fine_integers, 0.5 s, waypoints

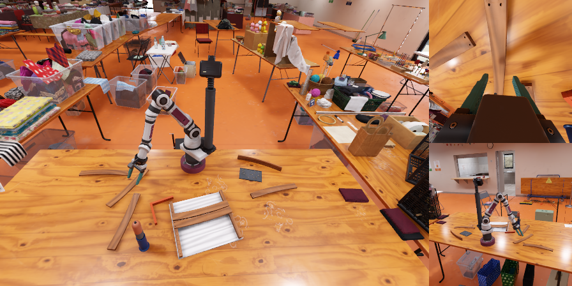R 372 -114 65, 38 -19 -90, -19 94 -27, 56. Camera 667 728 979, -61 -50 -62, -66 75 5
37239,-11437,6539,-3326,27317,-3337,5550

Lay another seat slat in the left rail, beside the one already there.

35540,-12854,6640,-1147,29124,147,5550
